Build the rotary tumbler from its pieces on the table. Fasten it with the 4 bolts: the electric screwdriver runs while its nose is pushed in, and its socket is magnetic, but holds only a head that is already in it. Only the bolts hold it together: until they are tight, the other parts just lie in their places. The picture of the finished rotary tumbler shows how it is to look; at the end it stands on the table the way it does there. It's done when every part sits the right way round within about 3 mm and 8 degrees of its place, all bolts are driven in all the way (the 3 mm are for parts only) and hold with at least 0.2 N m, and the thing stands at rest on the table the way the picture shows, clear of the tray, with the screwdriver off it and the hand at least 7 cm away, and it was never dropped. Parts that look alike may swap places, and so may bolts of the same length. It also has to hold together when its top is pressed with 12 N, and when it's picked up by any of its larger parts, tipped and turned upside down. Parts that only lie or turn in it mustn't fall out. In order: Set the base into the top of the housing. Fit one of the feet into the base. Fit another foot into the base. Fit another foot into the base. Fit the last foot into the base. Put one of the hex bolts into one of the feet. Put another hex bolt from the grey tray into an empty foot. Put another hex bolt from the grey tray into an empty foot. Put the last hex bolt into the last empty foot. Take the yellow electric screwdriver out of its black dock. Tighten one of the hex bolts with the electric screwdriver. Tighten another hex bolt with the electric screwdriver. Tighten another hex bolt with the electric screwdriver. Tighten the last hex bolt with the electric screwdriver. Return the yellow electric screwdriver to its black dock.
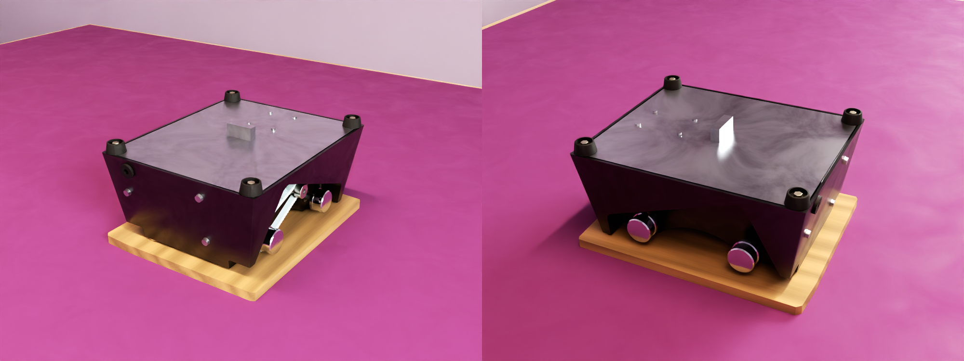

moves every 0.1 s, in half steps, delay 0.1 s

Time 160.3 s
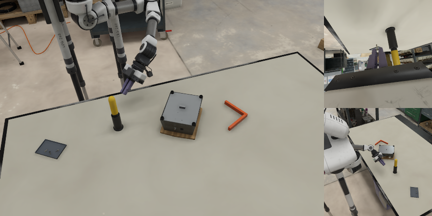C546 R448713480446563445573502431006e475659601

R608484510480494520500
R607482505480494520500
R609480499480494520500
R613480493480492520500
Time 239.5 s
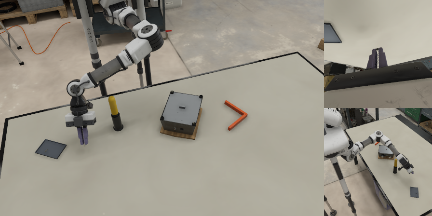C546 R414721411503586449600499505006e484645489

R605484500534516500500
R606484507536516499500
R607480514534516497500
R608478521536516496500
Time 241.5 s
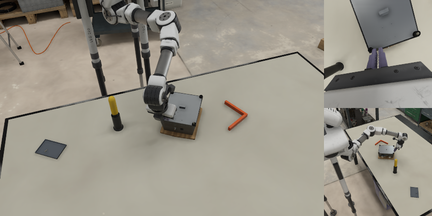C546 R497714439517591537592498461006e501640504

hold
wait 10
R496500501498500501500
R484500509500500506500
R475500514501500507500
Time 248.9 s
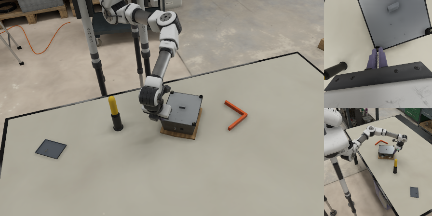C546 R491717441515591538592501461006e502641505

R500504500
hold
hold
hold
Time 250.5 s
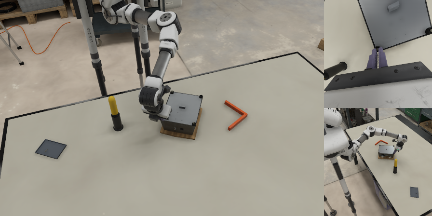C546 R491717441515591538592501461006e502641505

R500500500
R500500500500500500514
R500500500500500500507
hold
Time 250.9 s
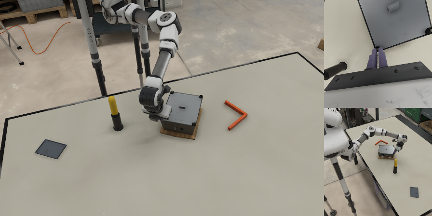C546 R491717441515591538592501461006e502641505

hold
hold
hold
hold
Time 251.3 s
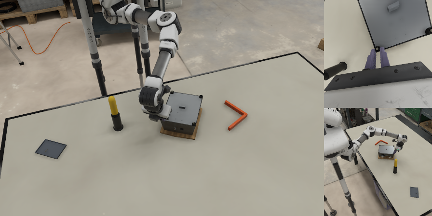C546 R491717441515591538592501461013e502641505

hold
hold
hold
hold
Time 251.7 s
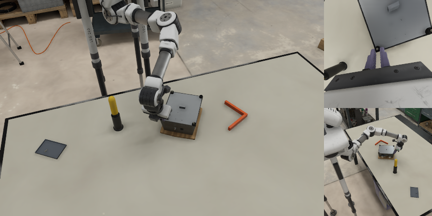C546 R491717441515591538592501461013e502641505

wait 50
R500498500
R498484501
R496466501
R472450495497500503500
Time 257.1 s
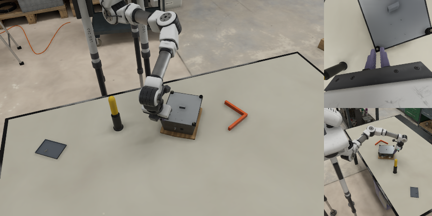C546 R491716441515591538592501461013e502640505

R443444488494500502500
R411462482490500503500
R394486478488500505500
R384508478487500506500
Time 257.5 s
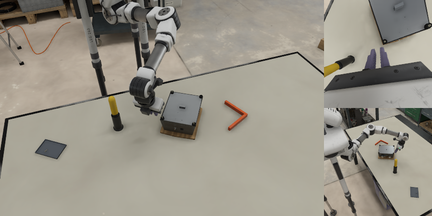C546 R481706439514593534592500461013e500635504

R384516478487500506500
R385520480487500506500
R388522480487500506500
R387524481487500506500
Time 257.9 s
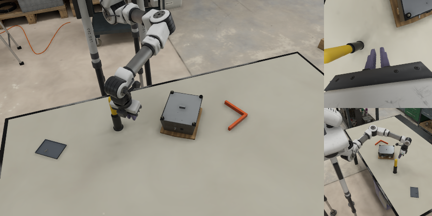C546 R458709435510596525592500461013e494636498

R387524481487500506500
R387522478487502506500
R391520475487502506500
R391518475487500506500
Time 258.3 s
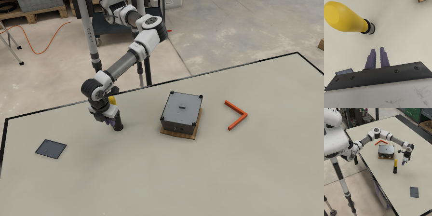C546 R435714431507598517592500461013e486639491

R390518476487500506500
R390518479487500506500
R390520479485500507500
R391522480485500507500
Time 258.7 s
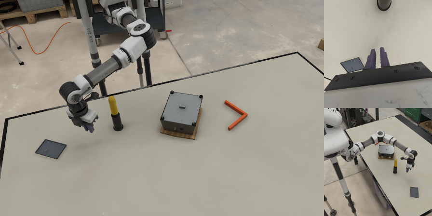C546 R412717426503600508592500460013e474642484

R390522479487500506500
R390520479485500505500
R388520480485500505500
R391522480487502506500
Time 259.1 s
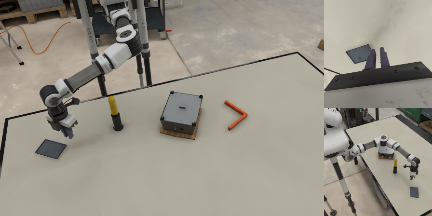C546 R390721421499600498592500460013e460646478

R392528479487502506500
R401544480487500506500
R413558485488500505500
R443558488493500504500
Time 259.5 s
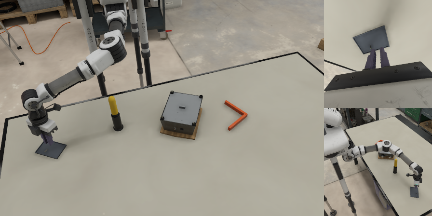C546 R368728417495599490592500460013e443651475

R472548495
R493528498
R499510498
hold
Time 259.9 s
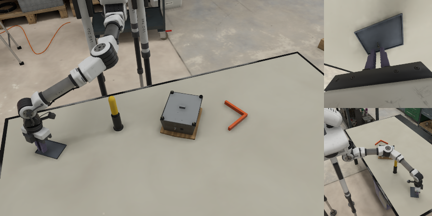C546 R360737416494599487592500460013e435657475

hold
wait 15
R500502500
R502506499
R505512496497498500500
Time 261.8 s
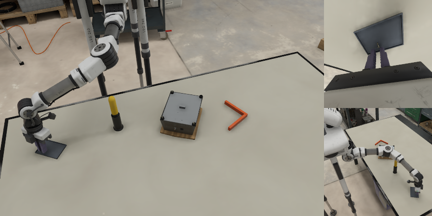C546 R360737415494599486592500460013e435657475

R505514496
R504512499
R500510500
R500508500
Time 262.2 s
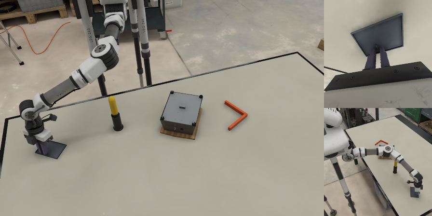C546 R361740415494599485592500461013e435658475

hold
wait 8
R500502500500500500487
hold
hold
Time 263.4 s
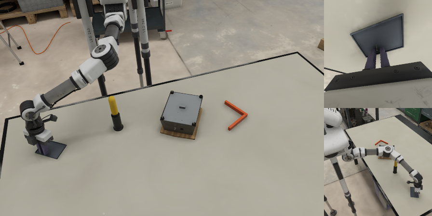C546 R361740415494599485592500461013e435658475

hold
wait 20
R500500500
R500488500
R499470498
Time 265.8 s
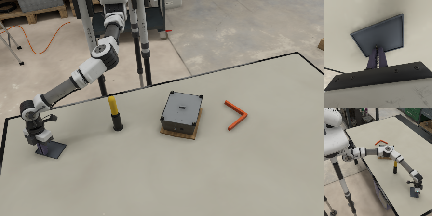C546 R361740415494599485592500461006e435658475

R500440500
R501420502
R500406500
R499402498
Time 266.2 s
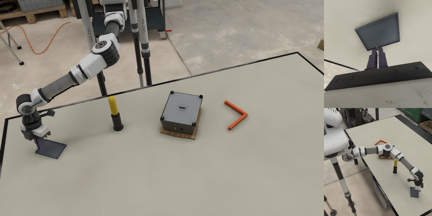C546 R361730415494599485592500460006e437652475

R497398500
R500396500
R500394497
R499396496
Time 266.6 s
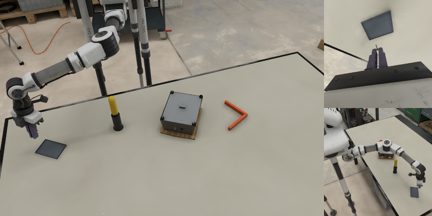C546 R361709415494599485592500461006e438642475

R500402497
R502412499
R503432500
R500454500
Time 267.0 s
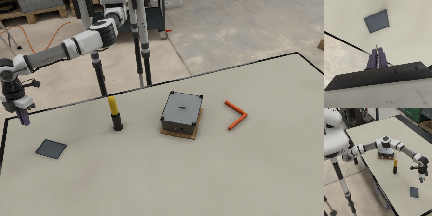C546 R361689414494599485592500461006e438632477

R498476501
hold
hold
hold
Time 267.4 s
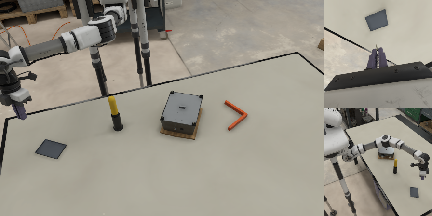C546 R361683415494599485592500460006e437630478

hold
B500502500
B500505500
B500509500
B500514500
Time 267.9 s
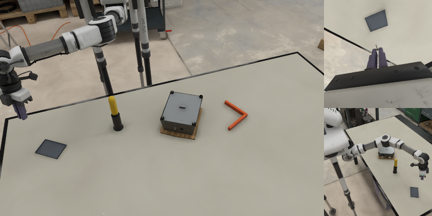C546 R362683415494599485592500460006e438630478

B500519500
B500523500
B500527500
B500530500
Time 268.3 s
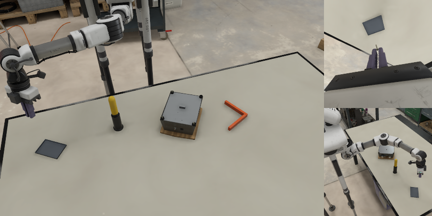C546 R370683417494599485592500461006e444630480

B500534500
B500537500
B500539500
B500541500
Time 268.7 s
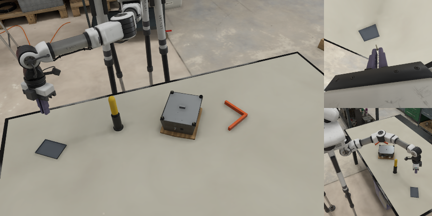C546 R383683422494599485592500460006e457630484

B499544500
B499546500
B500546500
B500547500
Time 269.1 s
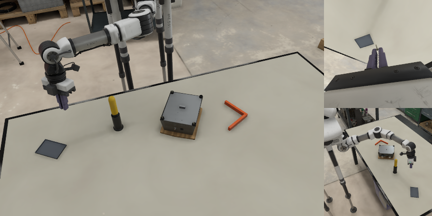C546 R400683427494599485592500461006e474630489

B500547500
B500547500
B500546500
B500545500
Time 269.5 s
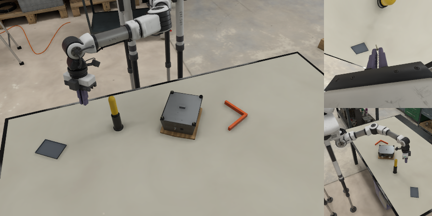C546 R418683433494599485592500461006e492630495

B500544500
B500542500
B500539500
B500536500
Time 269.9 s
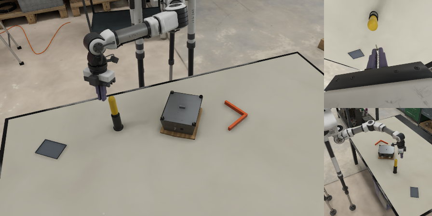C546 R435683438494599485592500460006e509630500

B500533500
B499530500
B499527500
B500523500
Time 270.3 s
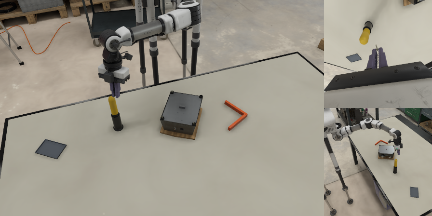C546 R448683442494599485592500461006e522630505

B500518500
B500514500
B500509500
R500500500 B500505500
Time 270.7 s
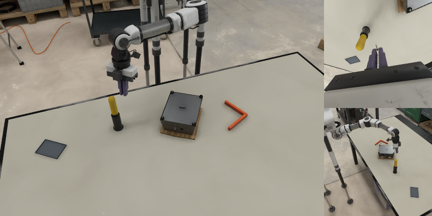C546 R454683444494599485592500460006e530630507

hold
hold
hold
hold
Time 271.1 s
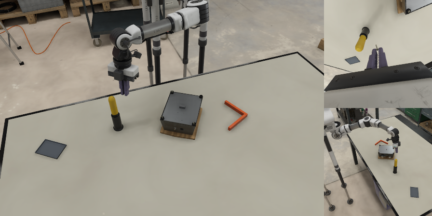C546 R455683445494599485592500461006e531630508

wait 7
R504502502498502501500
R517504504493508504500
R533508508485516507500
R558516516476524512500
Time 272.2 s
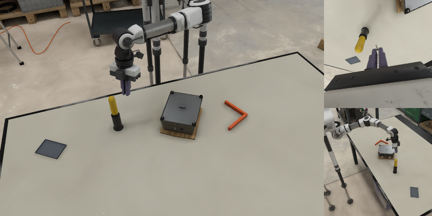C546 R456684445493598483591500459006e534629508

R578522523469532519500
R586522527465538524500
R586520529467542529500
R586520529469542529500
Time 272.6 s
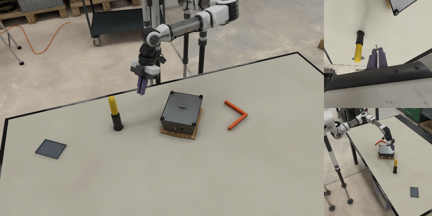C546 R472687450473590465578499438006e563630514

R587520528471542530500
R589522524473542533500
R590526525474542538500
R592526527477542538500
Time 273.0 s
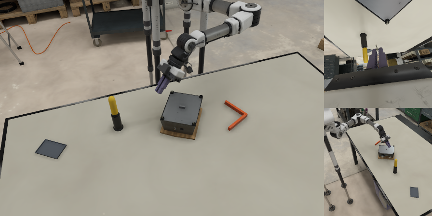C546 R490691456444572460557499418006e593646531

R593524528479542539500
R590520528483542541500
R589522527485544544500
R586524527490544543500
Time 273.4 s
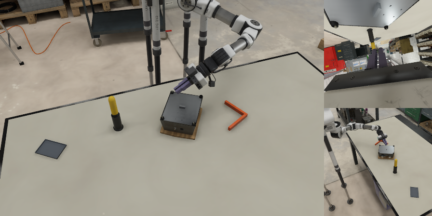C546 R509696461417547471532498405006e605677553

R584526528492544543500
R586528529494544545500
R584534531497544545500
R575546526501538538500
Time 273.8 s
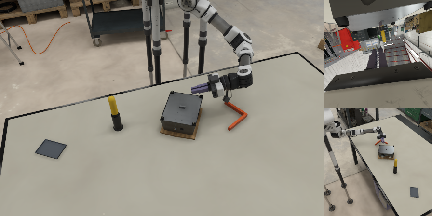C546 R527701467402517495504497400006e598699559

R555552518503530529500
R529546509502518514500
R510532505501510504500
R500516503
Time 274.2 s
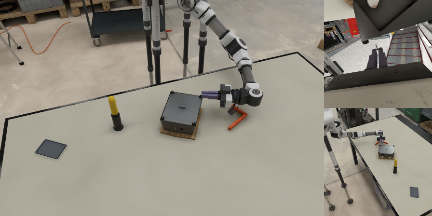C546 R537710470401499512488497401006e592703554

hold
hold
hold
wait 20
R500500513
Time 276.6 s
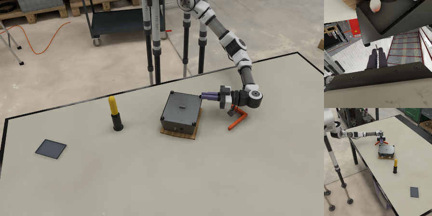C546 R537711470401500513487497401006e591703552

R501500526497500500500
R502502530
R501502523
R500504513
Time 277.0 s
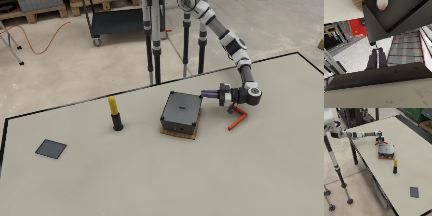C546 R537711475401500513487496401006e592705557

hold
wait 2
R500500500
hold
Re487518503
